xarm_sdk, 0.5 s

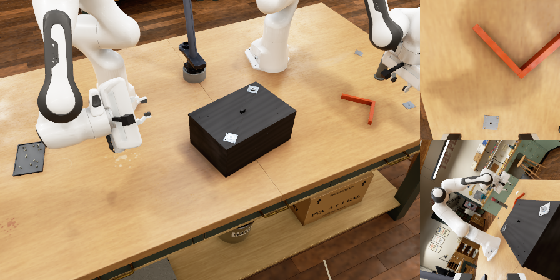R 449 -343 290, 0 100 0, 50 0 -87, 30. L 548 591 148, -1 0 -100, -100 4 1, 50. Camera 1279 -528 998, -64 30 -71, 43 91 0
right.set_servo_cartesian([449.0, -342.7, 290.0, -90.0, -29.9, 0.1])
right.set_gripper_position(314)
left.set_servo_cartesian([547.7, 590.7, 148.4, 179.7, 0.0, -92.3])
left.set_gripper_position(536)

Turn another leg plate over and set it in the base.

right.set_servo_cartesian([449.0, -342.8, 290.0, -89.9, -29.9, 0.1])
left.set_servo_cartesian([548.4, 683.6, 83.8, 179.9, 0.3, -98.0])
